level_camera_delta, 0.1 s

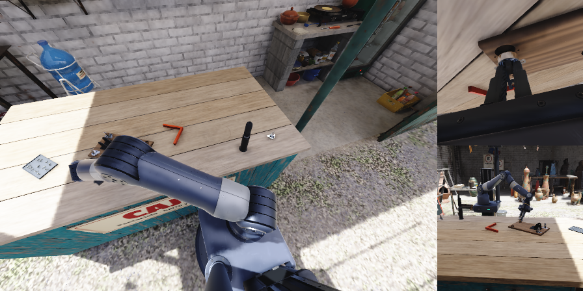R -454 655 366, 14 76 63, -97 0 22, 13. Base. Camera 1469, 0 82 57, 100 0 0

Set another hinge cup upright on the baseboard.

R500504501497500501487 B500500500
